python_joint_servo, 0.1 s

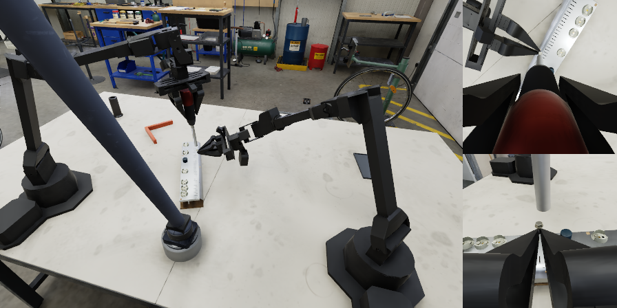R joints 50 29 97 88 56 59, 269 43 106, -36 86 -37, 92 38 0, 2. L joints 63 16 63 1 96 110, 263 66 251, 2 -8 -100, -74 67 -7, 35. Camera -310 -211 571, 77 20 -60, 26 -97 1
right.servo_j([0.876, 0.514, 1.699, 1.528, 0.971, 1.037])
right.gripper.move(0.002)
left.servo_j([1.095, 0.284, 1.103, 0.023, 1.674, 1.927])
left.gripper.move(0.035)

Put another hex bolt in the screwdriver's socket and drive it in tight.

right.servo_j([0.876, 0.514, 1.692, 1.524, 0.971, 1.051])
right.gripper.move(0.000)
left.servo_j([1.095, 0.284, 1.102, 0.023, 1.677, 1.927])
left.gripper.move(0.024)
